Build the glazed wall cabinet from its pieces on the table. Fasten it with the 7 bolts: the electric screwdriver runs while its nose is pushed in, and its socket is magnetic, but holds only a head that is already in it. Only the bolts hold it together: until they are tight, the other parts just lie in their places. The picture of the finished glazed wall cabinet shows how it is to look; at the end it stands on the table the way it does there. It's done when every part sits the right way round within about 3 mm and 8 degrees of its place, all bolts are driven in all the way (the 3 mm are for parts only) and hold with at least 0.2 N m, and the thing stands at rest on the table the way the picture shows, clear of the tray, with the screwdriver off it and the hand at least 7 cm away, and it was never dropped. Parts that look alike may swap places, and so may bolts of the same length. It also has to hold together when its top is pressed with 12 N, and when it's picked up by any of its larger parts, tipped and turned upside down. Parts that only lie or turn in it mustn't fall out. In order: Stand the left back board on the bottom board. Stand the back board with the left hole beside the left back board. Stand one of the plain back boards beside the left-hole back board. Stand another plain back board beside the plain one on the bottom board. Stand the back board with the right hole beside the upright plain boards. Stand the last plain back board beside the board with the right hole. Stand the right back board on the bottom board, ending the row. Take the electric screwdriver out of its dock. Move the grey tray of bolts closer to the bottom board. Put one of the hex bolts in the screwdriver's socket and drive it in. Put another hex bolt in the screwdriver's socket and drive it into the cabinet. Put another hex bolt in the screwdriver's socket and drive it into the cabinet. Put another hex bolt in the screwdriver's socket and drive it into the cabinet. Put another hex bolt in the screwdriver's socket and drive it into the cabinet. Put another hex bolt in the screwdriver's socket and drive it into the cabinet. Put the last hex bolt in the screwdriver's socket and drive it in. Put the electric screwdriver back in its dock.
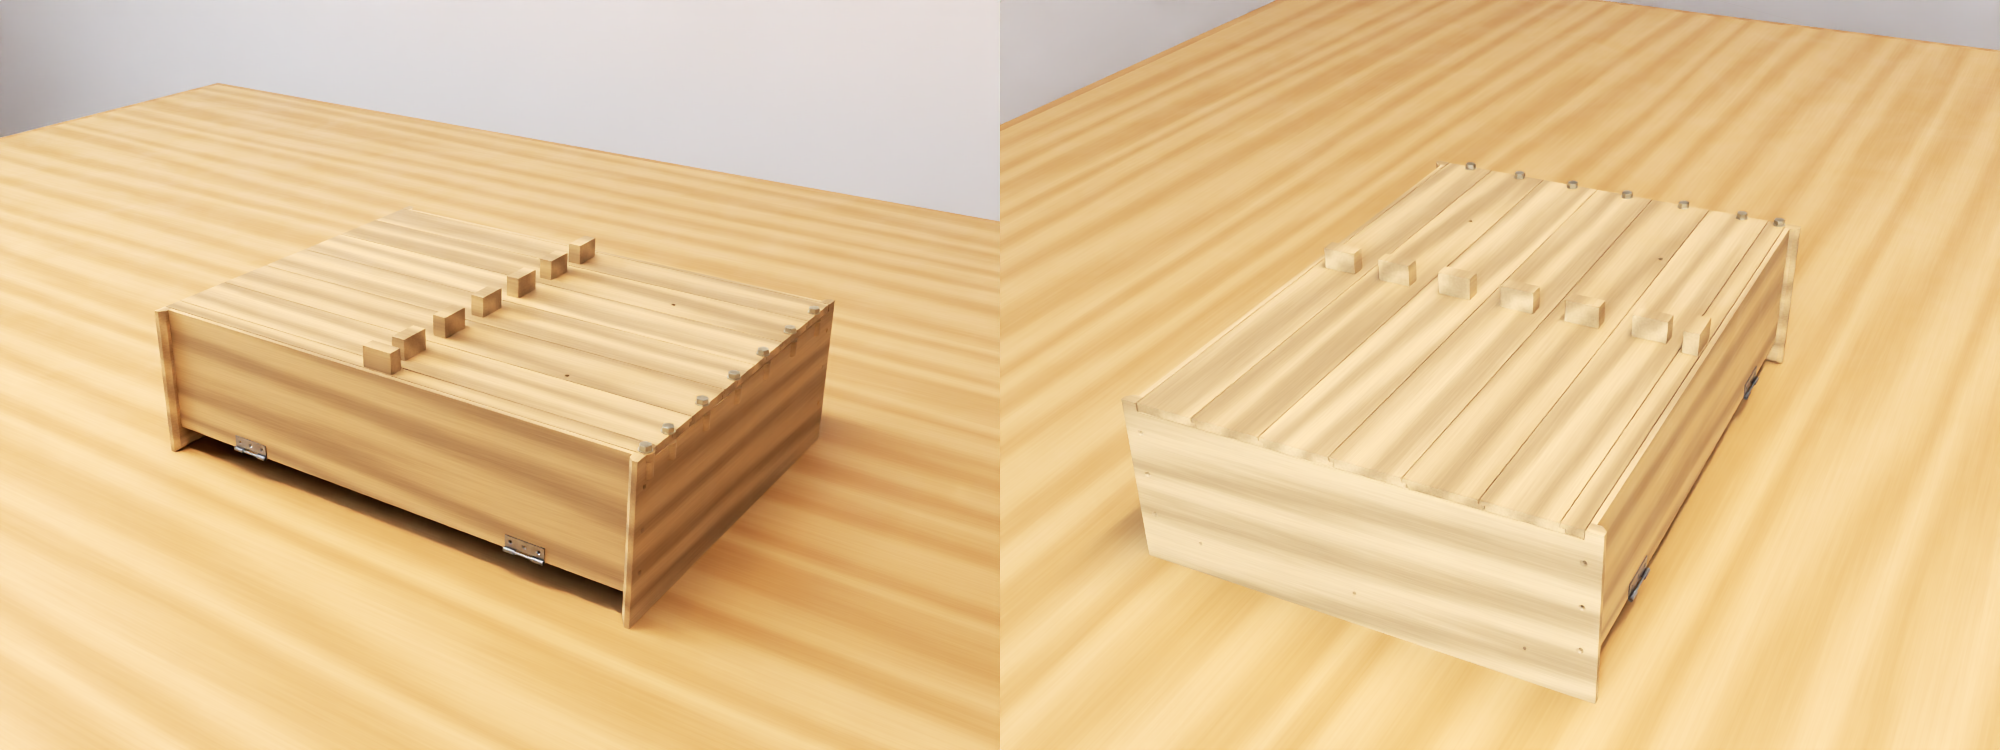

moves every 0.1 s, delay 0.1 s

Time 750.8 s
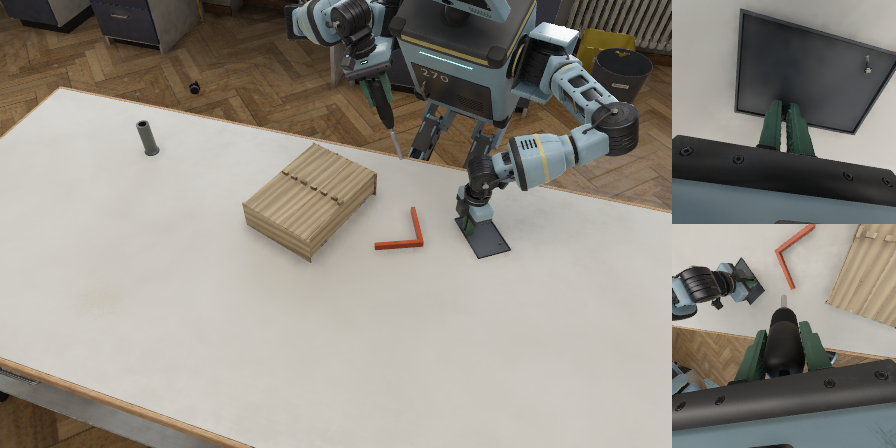C548 R527695521535591476409539513036e476681595 L588779487500600500529500404008e660696493

hold
hold
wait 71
L500500500500500500507
hold
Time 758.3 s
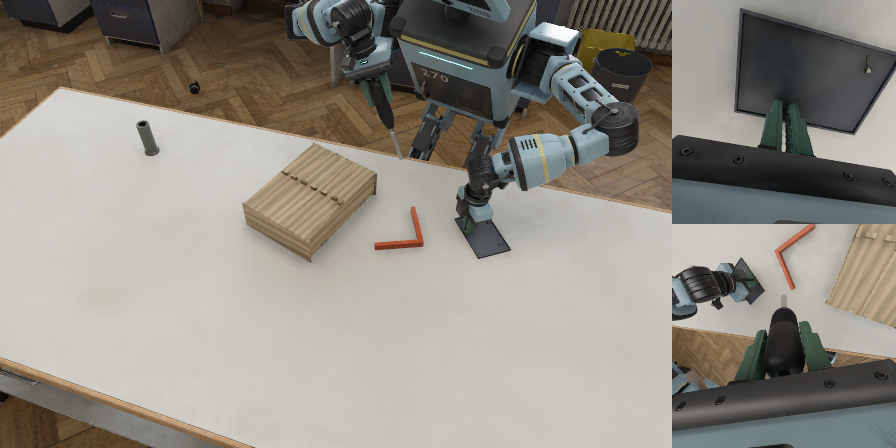C548 R527696521535591476409539513036e476681595 L588779487500600500529500404007e660696493

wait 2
L500499500
L500495500
L500491500500502500500
L500490500500512500500
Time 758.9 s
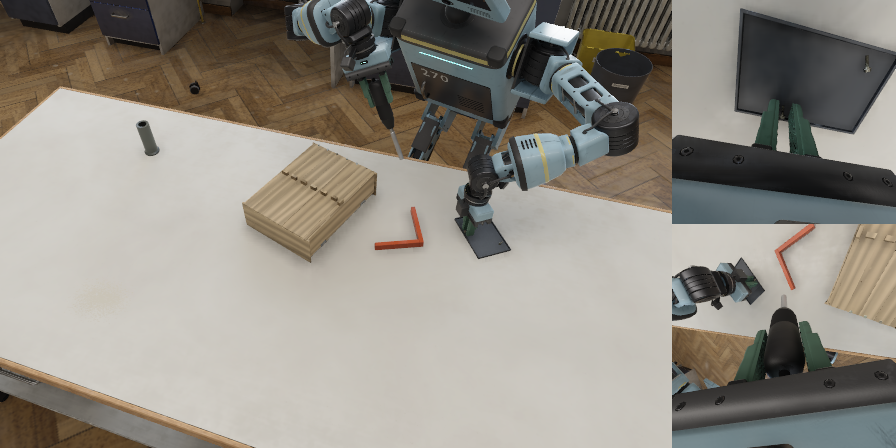C548 R527696521535591476409539513036e476681595 L588778487500600500529500404013e660695493

L500492500500522500500
L500495500500527500500
L501497501500529500500e501497500
L501498501500530500500
